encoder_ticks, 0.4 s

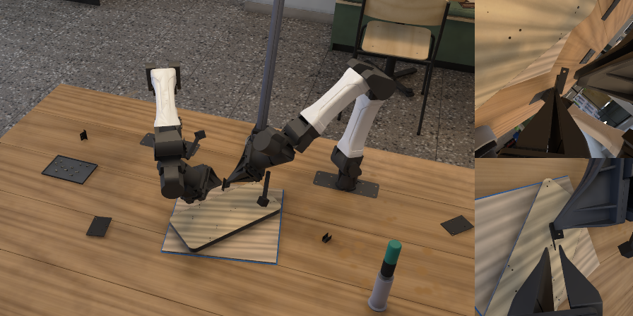R joints 27 26 85 71 50 22, 305 -39 116, -33 56 -76, 4 81 58, 15. L joints 45 -13 139 9 53 -100, 271 -8 105, -3 -83 -56, 34 -54 77, 1. Camera 1355 363 1150, -73 -24 -64, -32 95 1
2353,2347,3018,2861,2614,2299,15,2561,1903,3630,2147,2648,908,1

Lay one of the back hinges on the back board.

2369,2339,3076,2791,2603,2327,15,2561,1903,3630,2147,2648,908,0
